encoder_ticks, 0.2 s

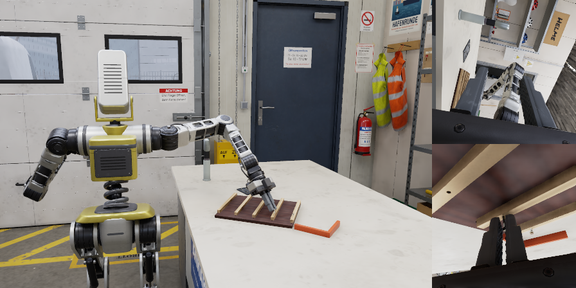R joints 109 62 99 110 -63 -30 -41, -198 -613 804, -53 -30 -79, 50 -87 0, 6. L joints 22 29 -11 111 -65 71 35, 399 73 971, 0 -100 0, 0 0 100, 40. Torso joints 308. Base. Camera -1454 -124 1301, 96 -20 -17, -20 -98 0
3283,2757,3172,3302,1333,1706,1580,6,2296,2383,1928,3307,1310,2860,2452,40,308,0,0,2048

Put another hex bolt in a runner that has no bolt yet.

3282,2758,3174,3302,1337,1707,1578,0,2296,2383,1928,3307,1310,2860,2453,40,308,0,0,2048
